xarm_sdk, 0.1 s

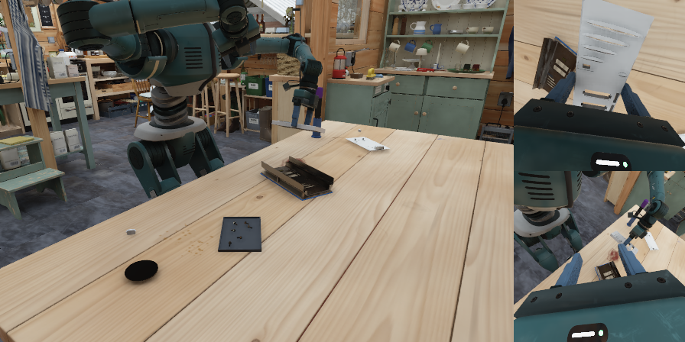R 347 -107 393, -42 73 -54, 61 67 42, 66. L 379 219 138, -1 -31 -95, 8 95 -31, 81. Base. Camera 933 -906 436, -52 78 -36, 83 55 0
right.set_servo_cartesian([346.6, -107.3, 393.2, 142.0, -46.8, 167.0])
right.set_gripper_position(509)
left.set_servo_cartesian([379.2, 219.4, 138.1, -161.7, 0.8, 175.4])
left.set_gripper_position(629)
base.move(0.0, 0.0, 0.0)

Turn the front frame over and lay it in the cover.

right.set_servo_cartesian([358.5, -90.5, 363.3, 127.6, -59.8, 171.0])
left.set_servo_cartesian([377.4, 175.1, 170.3, -151.4, 0.9, 176.0])
left.set_gripper_position(552)
